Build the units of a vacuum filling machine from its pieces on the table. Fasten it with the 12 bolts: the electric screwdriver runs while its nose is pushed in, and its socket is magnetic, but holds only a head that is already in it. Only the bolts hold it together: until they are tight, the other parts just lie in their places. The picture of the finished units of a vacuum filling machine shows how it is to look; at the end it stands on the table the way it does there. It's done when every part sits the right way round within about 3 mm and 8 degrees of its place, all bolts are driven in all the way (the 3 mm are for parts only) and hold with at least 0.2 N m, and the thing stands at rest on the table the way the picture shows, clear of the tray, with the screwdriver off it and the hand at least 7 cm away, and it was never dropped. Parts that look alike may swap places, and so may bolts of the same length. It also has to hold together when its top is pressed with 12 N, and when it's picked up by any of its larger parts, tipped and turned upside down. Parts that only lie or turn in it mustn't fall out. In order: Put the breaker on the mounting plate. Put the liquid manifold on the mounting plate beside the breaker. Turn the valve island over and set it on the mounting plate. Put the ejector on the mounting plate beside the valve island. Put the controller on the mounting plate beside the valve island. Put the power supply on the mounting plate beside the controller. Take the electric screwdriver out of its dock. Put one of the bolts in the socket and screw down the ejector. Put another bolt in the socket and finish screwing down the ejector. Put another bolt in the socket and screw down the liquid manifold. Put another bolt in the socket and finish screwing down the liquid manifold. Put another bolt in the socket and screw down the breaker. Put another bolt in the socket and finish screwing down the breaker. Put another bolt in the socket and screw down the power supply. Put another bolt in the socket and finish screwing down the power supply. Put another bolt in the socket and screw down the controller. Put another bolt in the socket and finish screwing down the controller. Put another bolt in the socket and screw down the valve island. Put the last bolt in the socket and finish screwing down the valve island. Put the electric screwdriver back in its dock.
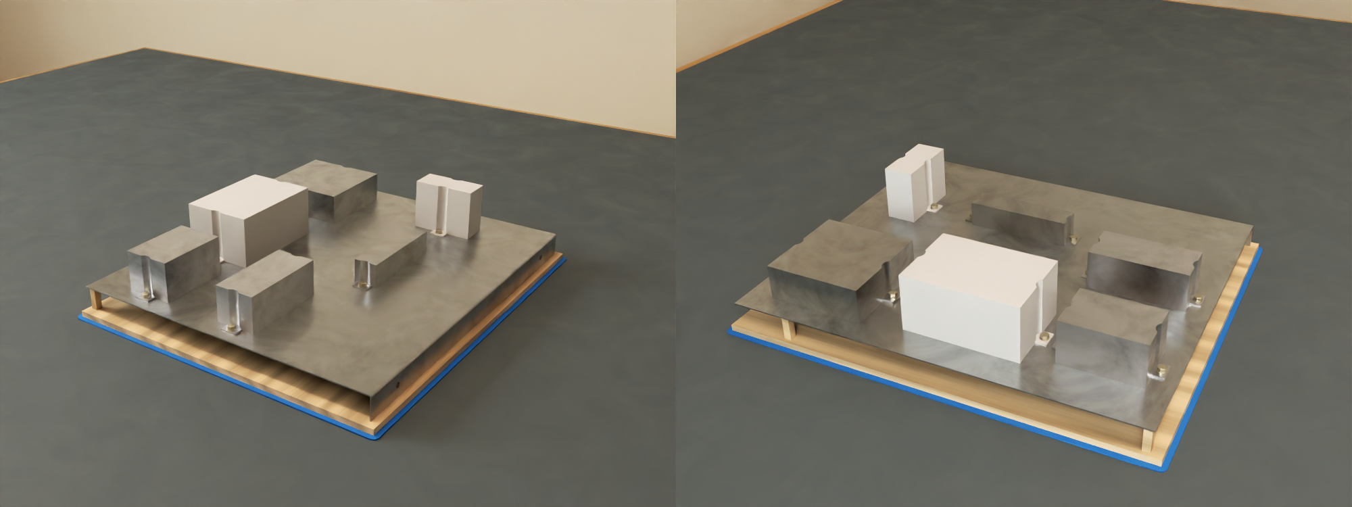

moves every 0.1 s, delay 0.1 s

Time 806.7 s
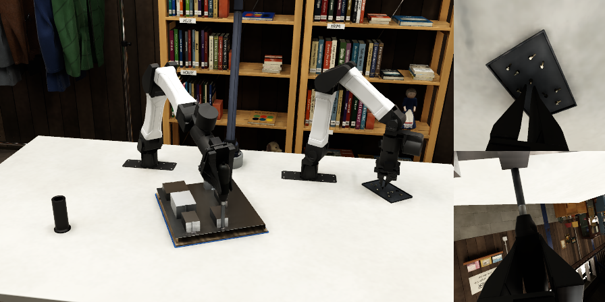C524 R504666543548544424585499553033 L640699624501600502596499472010

L501507499501500500500
L501505500
L500504500500500500500
L500504499
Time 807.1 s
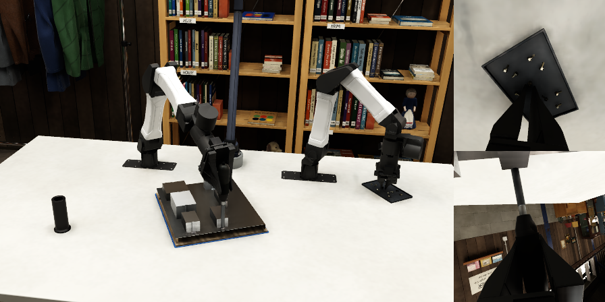C524 R504666543548544424585499553033 L641702624501600503596499472010

hold
hold
L500501500
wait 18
R499505503
R499507504503500501500 L501501500500501500500
R497512506504500502500 L501500500500502500500
R494520510508500504500
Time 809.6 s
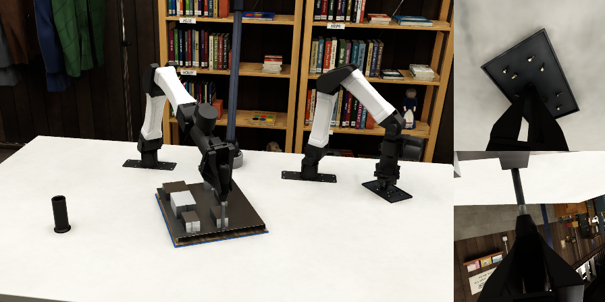C524 R504666543548544424585499553033 L641702624502600503596499471010

R492528513511500506500 L501500500500501500490
R491533516512500507500
R490535518513500508500
R490534518
